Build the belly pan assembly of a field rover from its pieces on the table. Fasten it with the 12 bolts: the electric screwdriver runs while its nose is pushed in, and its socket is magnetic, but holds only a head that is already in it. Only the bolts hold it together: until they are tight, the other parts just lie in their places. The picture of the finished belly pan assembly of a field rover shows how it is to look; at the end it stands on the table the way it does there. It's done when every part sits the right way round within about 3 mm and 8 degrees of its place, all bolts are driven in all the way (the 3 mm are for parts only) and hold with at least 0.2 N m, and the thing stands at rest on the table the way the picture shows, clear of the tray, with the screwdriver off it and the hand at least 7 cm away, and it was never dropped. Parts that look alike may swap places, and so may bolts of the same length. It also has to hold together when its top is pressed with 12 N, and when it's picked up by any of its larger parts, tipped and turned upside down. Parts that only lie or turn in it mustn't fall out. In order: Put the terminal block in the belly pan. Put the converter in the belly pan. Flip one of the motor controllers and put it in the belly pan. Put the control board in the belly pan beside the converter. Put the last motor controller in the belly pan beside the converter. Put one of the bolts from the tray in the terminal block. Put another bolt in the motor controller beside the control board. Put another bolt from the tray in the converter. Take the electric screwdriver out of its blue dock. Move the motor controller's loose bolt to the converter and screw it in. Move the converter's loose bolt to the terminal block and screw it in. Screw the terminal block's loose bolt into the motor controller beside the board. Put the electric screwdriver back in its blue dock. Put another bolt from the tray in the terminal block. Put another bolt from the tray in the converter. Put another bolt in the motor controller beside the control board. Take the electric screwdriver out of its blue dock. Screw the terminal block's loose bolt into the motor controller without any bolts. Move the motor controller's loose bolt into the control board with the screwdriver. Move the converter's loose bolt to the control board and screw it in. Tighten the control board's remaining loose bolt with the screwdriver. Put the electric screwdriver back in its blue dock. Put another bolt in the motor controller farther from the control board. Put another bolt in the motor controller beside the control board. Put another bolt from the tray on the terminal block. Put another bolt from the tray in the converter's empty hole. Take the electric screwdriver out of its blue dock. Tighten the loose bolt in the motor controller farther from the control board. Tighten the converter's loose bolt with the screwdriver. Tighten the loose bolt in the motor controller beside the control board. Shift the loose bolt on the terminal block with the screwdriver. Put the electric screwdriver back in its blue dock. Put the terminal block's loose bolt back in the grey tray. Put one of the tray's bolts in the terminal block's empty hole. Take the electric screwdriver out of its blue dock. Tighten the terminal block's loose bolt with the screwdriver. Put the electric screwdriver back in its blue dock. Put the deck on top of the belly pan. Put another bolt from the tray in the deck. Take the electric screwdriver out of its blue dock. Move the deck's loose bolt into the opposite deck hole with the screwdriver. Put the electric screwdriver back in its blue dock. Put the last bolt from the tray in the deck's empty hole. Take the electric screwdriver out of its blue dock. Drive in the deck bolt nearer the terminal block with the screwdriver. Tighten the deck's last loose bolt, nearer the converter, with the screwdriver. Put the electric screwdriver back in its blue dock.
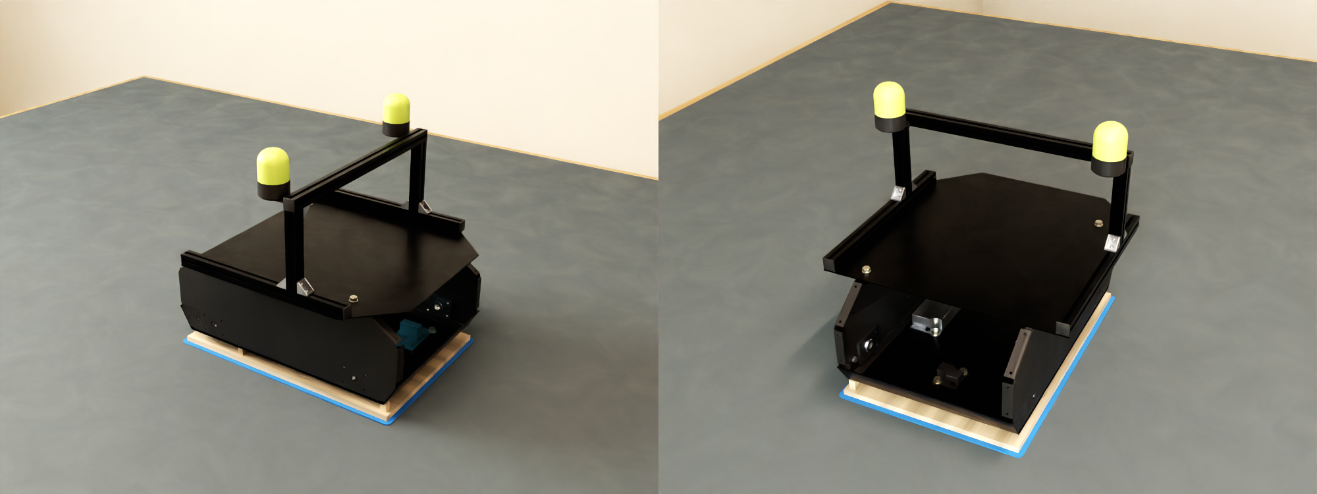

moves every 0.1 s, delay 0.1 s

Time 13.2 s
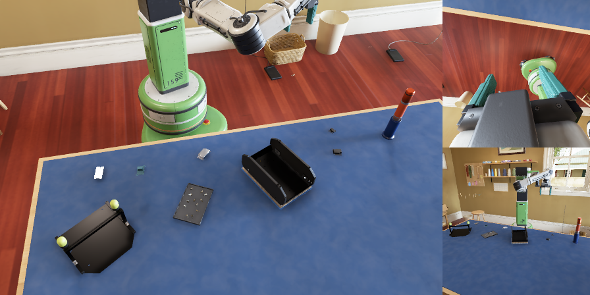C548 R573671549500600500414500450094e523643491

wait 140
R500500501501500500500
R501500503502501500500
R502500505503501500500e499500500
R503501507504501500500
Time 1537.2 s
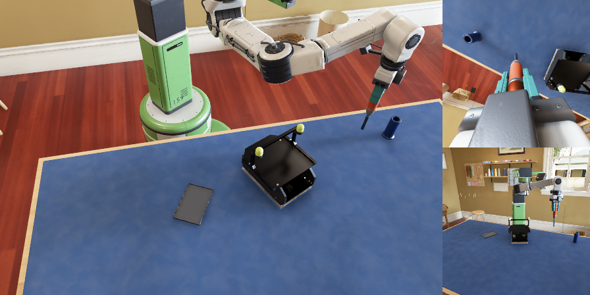C548 R625688469501600504441504419030e543648462

R455499471501511501500
R454499472501510501500e454499490
R455499471500509500500
R456499471500510500500e457500495
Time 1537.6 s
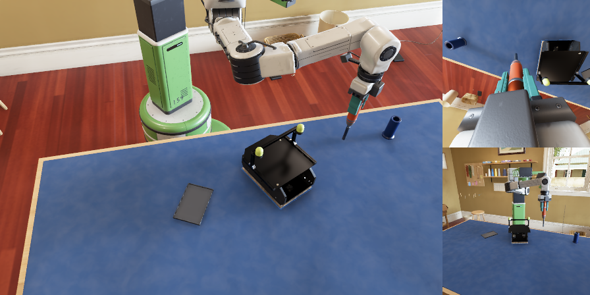C548 R603688455502600505428505430030e517645455

R456500471501510501500
R455499471501510501500
R454500471501510500500e459501502
R454500471500510500500
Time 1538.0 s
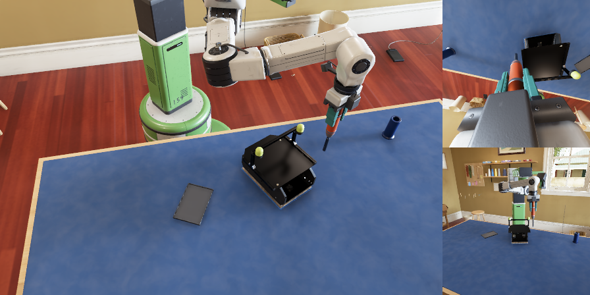C548 R587689444502600506420505441030e504646454

R455499471500510501500
R456498472501510501500e467500505
R456499472501510500500
R456500471500510500500
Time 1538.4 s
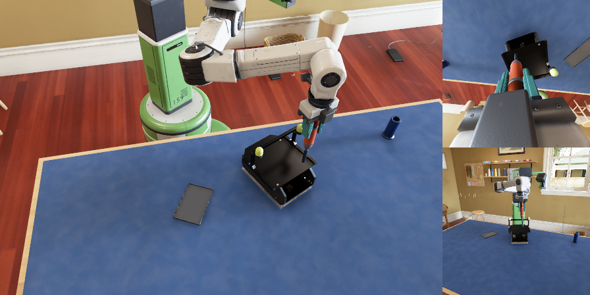C548 R565689430503600506411505455030e485646457

R456501472500509501500e473502508
R462503476501508501500
R474511484501506500500
R487515492500503500500
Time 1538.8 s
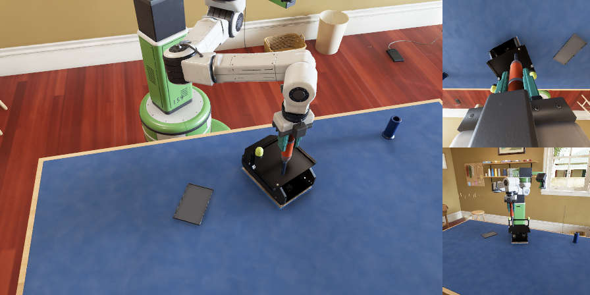C548 R550692420503600507406505466030e475649459

R495509497
hold
hold
hold
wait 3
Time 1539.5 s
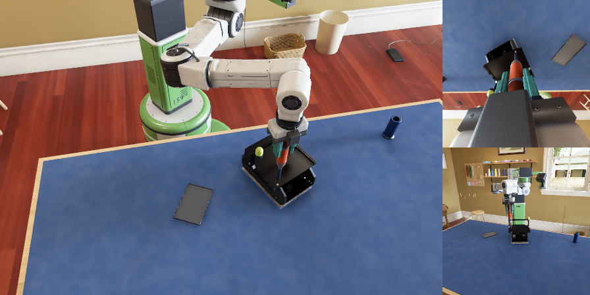C548 R548694419503600507406505466030e474650459

hold
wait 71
R499503507499500501500
R497509517497500501500e488501505
R497511518496500501500
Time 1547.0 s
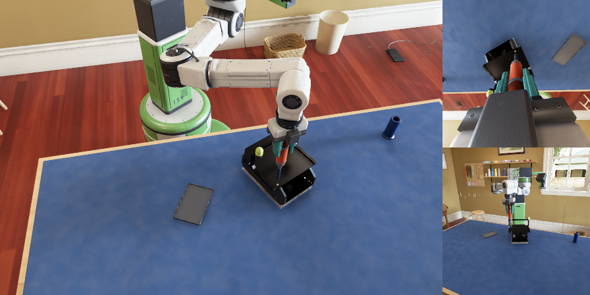C548 R548695421502600506406504466030e474651460

R499510511497500502500
R502509505498500502500
R502509503498500501500
R501507502
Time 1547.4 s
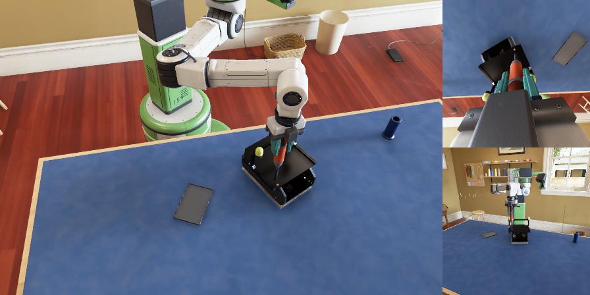C548 R548700425500600501406500466030e471652461

R501505501
hold
R500500500
hold
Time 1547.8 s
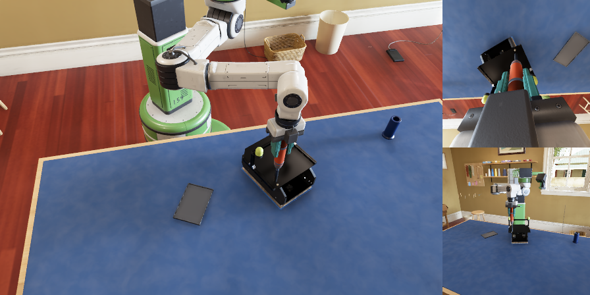C548 R548703425500600500406500466030e470654461

hold
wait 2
R500499501499500501500
hold
hold
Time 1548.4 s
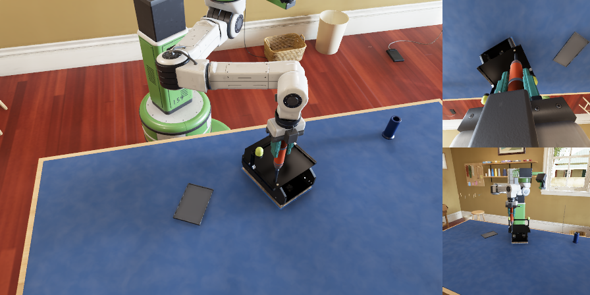C548 R548703426499600499406499466030e471653461

hold
hold
R500500500
hold
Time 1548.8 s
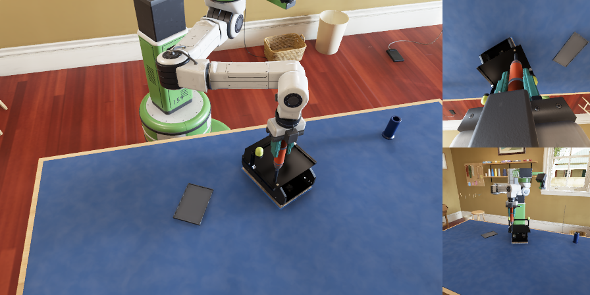C548 R548703425499600499406499466030e471653461

hold
hold
hold
hold
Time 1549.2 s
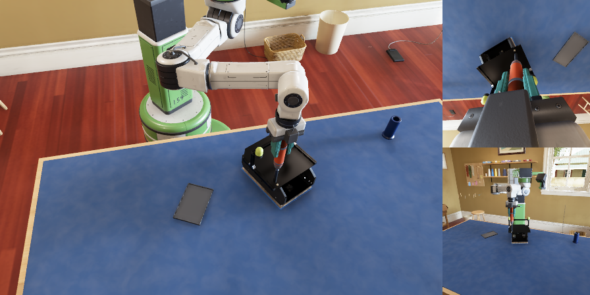C548 R548703425499600499406499466030e471653461

hold
hold
hold
R499500500
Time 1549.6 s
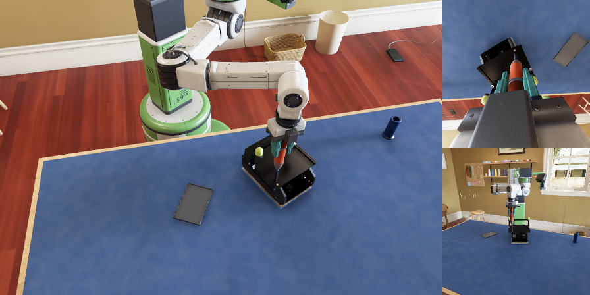C548 R548703425499600500406499466030e471653461

hold
hold
hold
hold
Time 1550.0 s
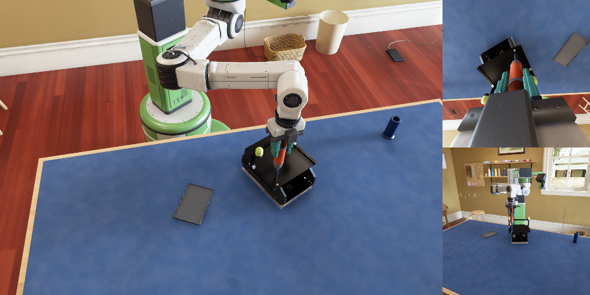C548 R548703425499600500406499466030e470654461

hold
hold
hold
R500500500
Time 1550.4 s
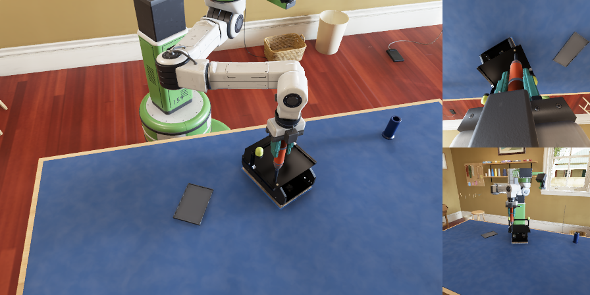C548 R548703425499600500406499466030e470654461

hold
hold
hold
R500500500500500500500
R499496499501500499500
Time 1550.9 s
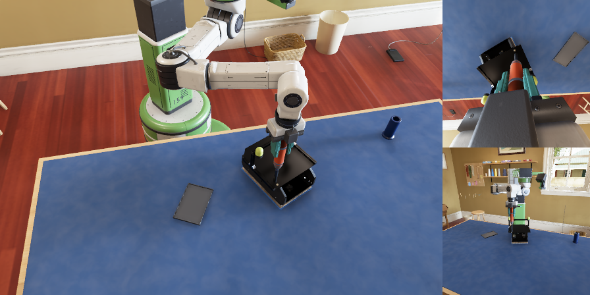C548 R548703425499600500406499466030e470653461

R499492497502499499500
R500490493502499499500
R502491489503500499500
R502493487503500498500
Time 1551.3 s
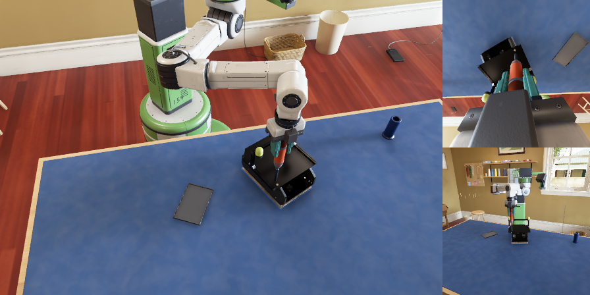C548 R548700423501600503406501466030e472653460

R502496488503500498500
R501500492
R501503497
R500503500
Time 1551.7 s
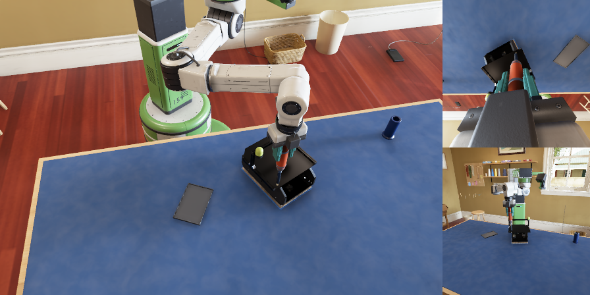C548 R549700419503600506406505466030e474654459

R500502501
R499501501
hold
R500500500
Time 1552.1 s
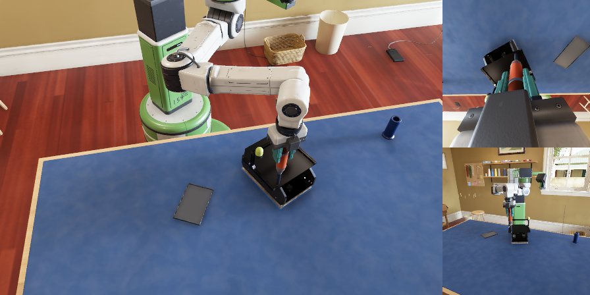C548 R549701419502600506406504466030e474654459

R501500499
R500500499
R499500500
hold
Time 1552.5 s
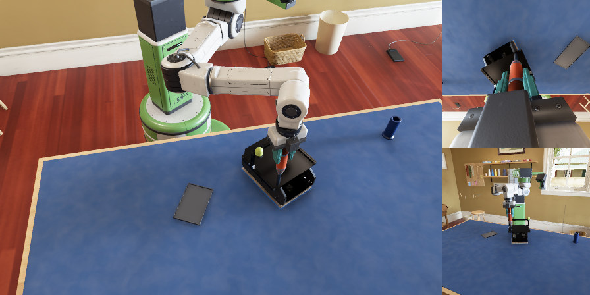C548 R549702419502600506406504466030e474655459

R500500500
hold
hold
hold
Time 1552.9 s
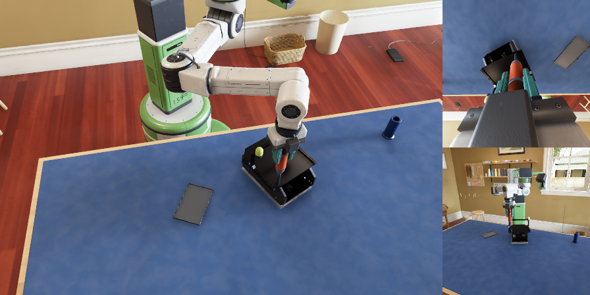C548 R549702419503600506406505466030e474655459

hold
hold
hold
hold
R499501497502500498500
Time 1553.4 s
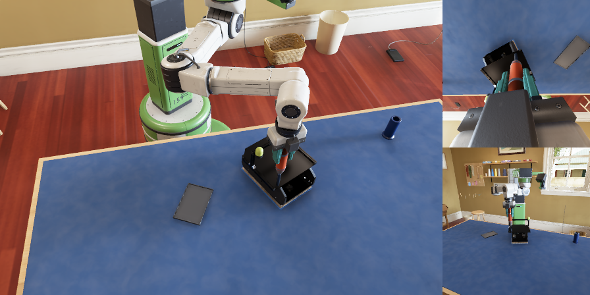C548 R549702419503600506406505466030e474655459

R496502492507500496500
R494503488509500495500
R493503488508500495500
R493503489507500495500
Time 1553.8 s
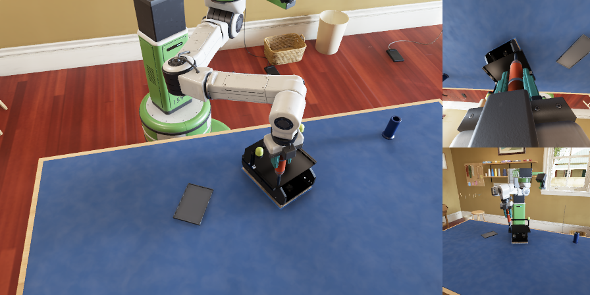C548 R547702415508598517407514467030e475657459

R493504489508500495500
R493505488508500495500e508504497
R493505488508500496500
R495504491505500497500
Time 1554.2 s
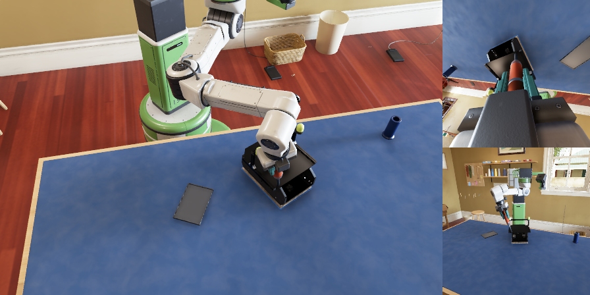C548 R544704411517594530408526470030e478660458

hold
hold
hold
hold
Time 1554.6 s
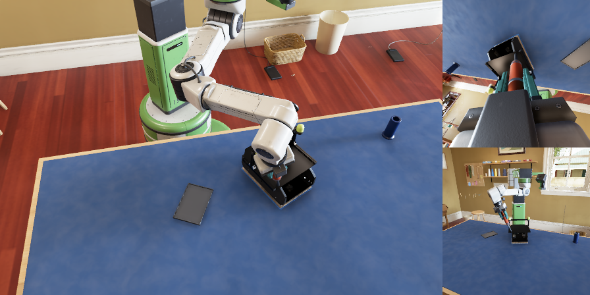C548 R543704409518592533409529470030e480661457

hold
hold
R499502497500501500500
R496504493504501498500e506496498
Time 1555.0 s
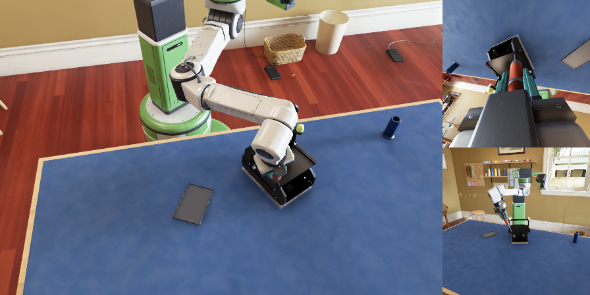C548 R543705409518592534409529470030e480661457

R495506490506500496500e511494497
R495506490506500496500
R495505491505501496500
R496504493503501497500
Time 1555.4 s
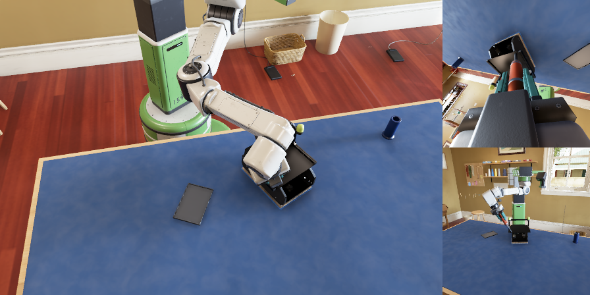C548 R541707406523587544411537474030e486660455

R498503495501500498500
hold
hold
hold
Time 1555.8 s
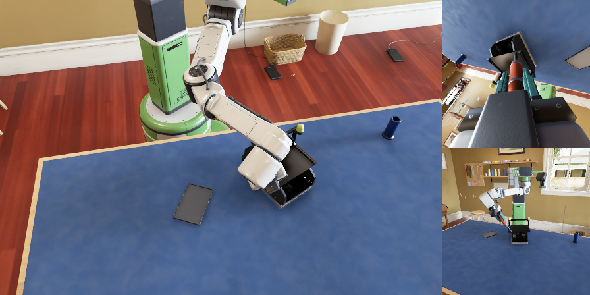C548 R541708404526584548412541476030e490661455

hold
hold
hold
hold
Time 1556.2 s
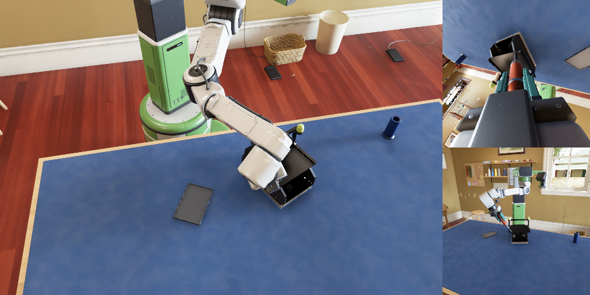C548 R541708404526584548412541476030e490661455

hold
hold
hold
hold
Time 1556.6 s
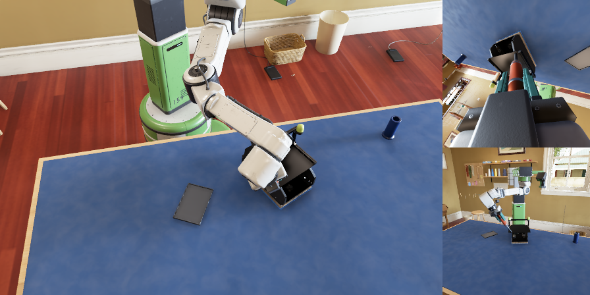C548 R541708404526584548412541476030e490661455

hold
hold
hold
hold
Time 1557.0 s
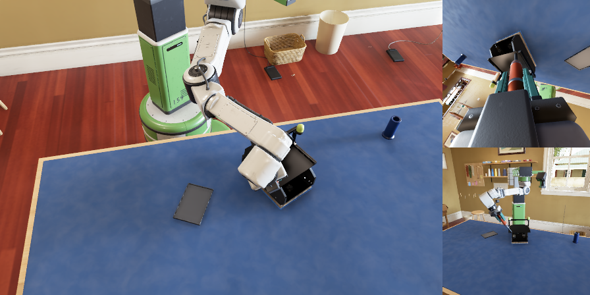C548 R541708404526584548412541476030e490661455

hold
hold
hold
hold
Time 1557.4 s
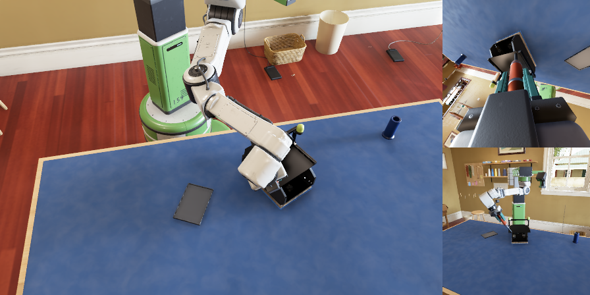C548 R541708404526584548412541476030e490661455

hold
hold
hold
hold
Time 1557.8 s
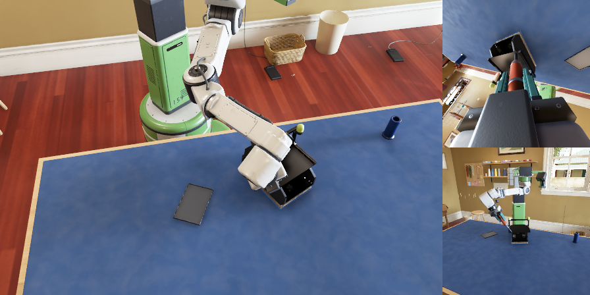C548 R541708404526584548412541476030e490661455

hold
hold
hold
hold
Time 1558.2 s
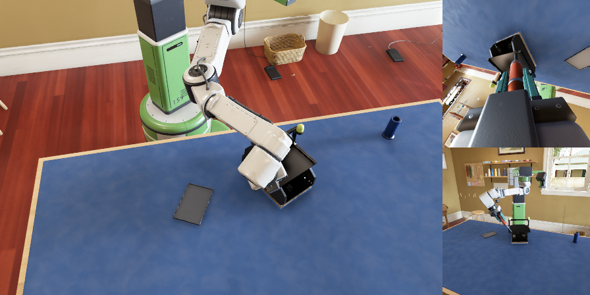C548 R541708404526584548412541476030e490661455

hold
hold
hold
hold
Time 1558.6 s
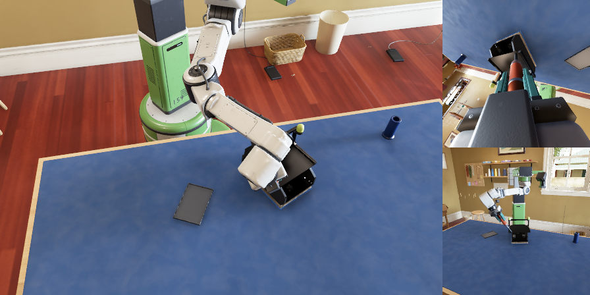C548 R541708404526584548412541476030e490661455

hold
hold
hold
hold
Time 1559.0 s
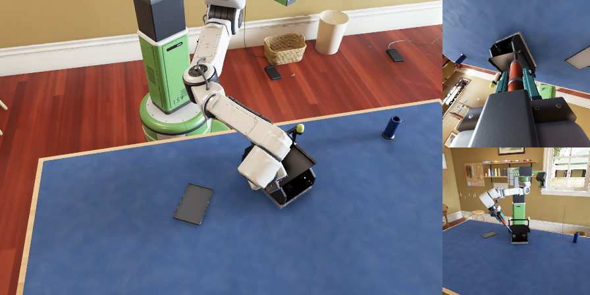C548 R541708404526584548412541476030e490661455

hold
hold
hold
hold
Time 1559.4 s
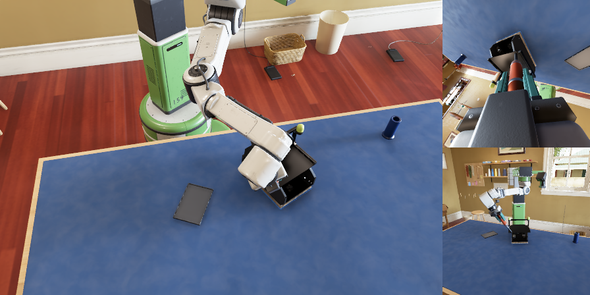C548 R541708404526584548412541476030e490661455

hold
hold
hold
hold
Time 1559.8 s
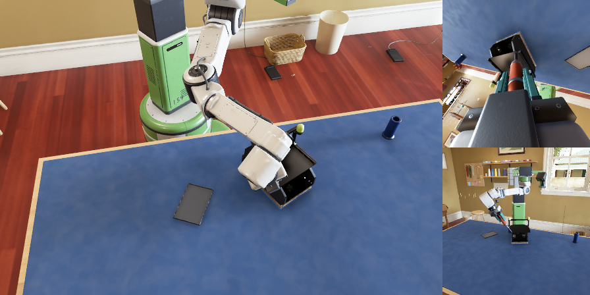C548 R541708404526584548412541476030e490661455

hold
hold
hold
hold
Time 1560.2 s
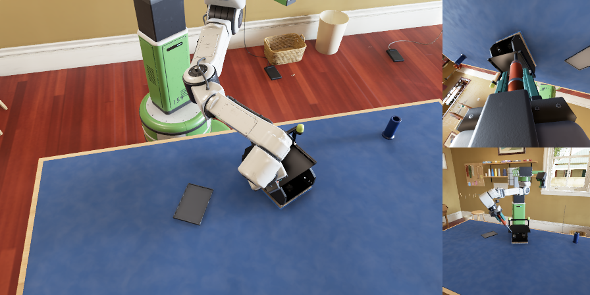C548 R541708404526584548412541476030e490661455

R501499500
R502497502497501501500e490495502
R504494505494501503500e483488504
R505492509491500504500e478485505
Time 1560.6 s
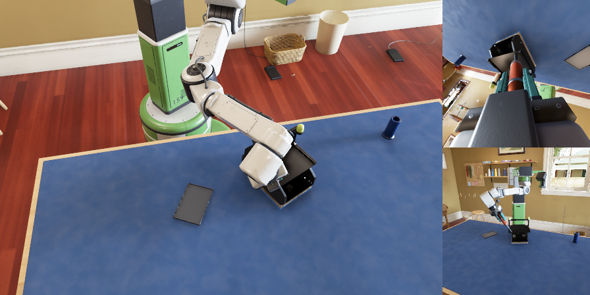C548 R541707405524586546411538475030e489660455

R507492511489500505500
R507493513489500506500e480487506
R508494513489500506500
R508495512488500506500e487487506
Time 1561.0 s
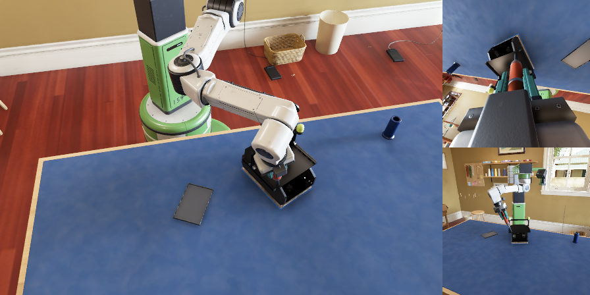C548 R545704411516594530408525469030e478653458

R507496511490500506500
R507497511490500505500e494488505
R506497511490501505500
R506498511490501505500e496489505
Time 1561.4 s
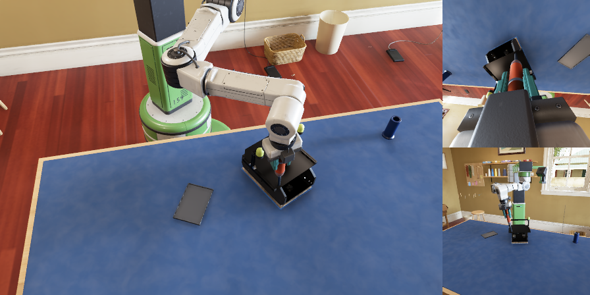C548 R548702416508598515407513467030e474648459

R506499511491500505500e499490504
R506499510492500505500e501490504
R505500509493500504500e501493504
R504500509494500503500e501494504
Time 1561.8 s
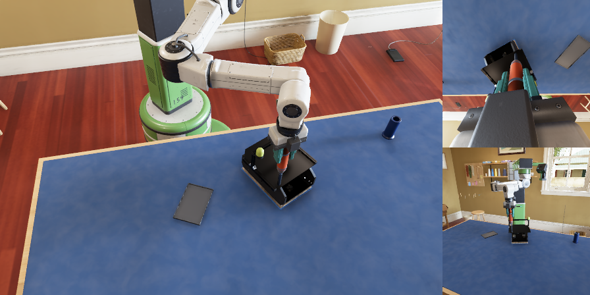C548 R550702420502600505406504466030e474645459

R502500507496500502500
hold
hold
hold
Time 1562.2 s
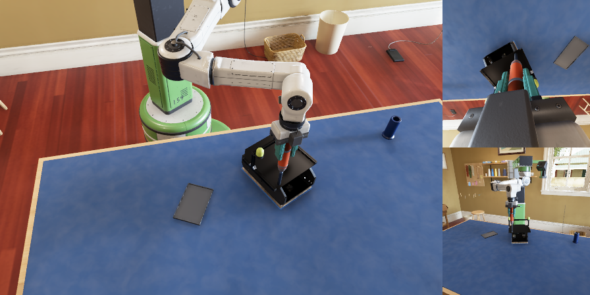C548 R551702422500600499406500466030e473644460

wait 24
R500499500
R499498499
R499497499501500500500
R500495500
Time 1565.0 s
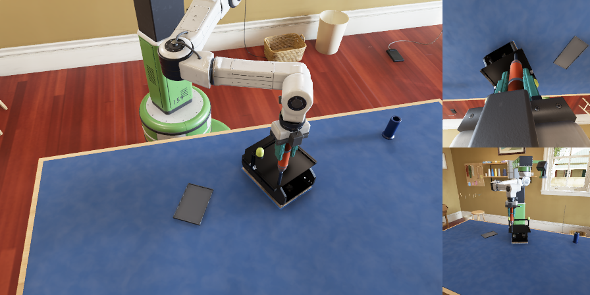C548 R551702422500600500406500466030e473644460

R500494501
R500494501
R500494500
R501493500
